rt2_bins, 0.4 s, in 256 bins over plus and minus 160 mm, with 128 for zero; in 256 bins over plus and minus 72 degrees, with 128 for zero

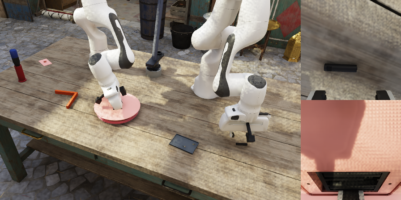R 419 -8 808, -20 31 -93, -84 -55 0, 0. L 413 589 817, 0 0 -100, 40 -92 0, 57. Camera 1332 540 1603, -74 -31 -59, -40 92 2

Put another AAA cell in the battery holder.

0 129 126 133 128 128 128 255 128 128 128 128 128 128 73
